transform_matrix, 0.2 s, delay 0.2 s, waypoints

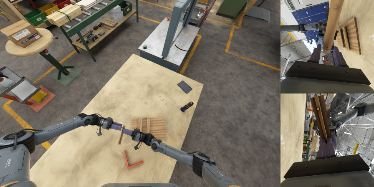R 279 124 154, 30 93 22, -46 -6 89, 5. L 304 154 169, -23 -95 -19, 46 7 -89, 40. Base. Head 0 64. Camera 222 0 931, 44 0 -90, 0 -100 0
right matrix: -0.835 -0.460 0.302 0.279 0.367 -0.056 0.929 0.124 -0.410 0.886 0.216 0.154; gripper: 0.005
left matrix: -0.858 0.460 -0.228 0.304 0.290 0.068 -0.955 0.154 -0.424 -0.885 -0.192 0.169; gripper: 0.040
base: 0.000 0.000 0.000
head: 0.002 1.118

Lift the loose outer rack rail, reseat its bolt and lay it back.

right matrix: -0.838 -0.459 0.294 0.279 0.359 -0.060 0.931 0.124 -0.410 0.886 0.215 0.154; gripper: 0.000
left matrix: -0.855 0.461 -0.236 0.303 0.297 0.064 -0.953 0.144 -0.424 -0.885 -0.192 0.168
head: 0.004 1.118
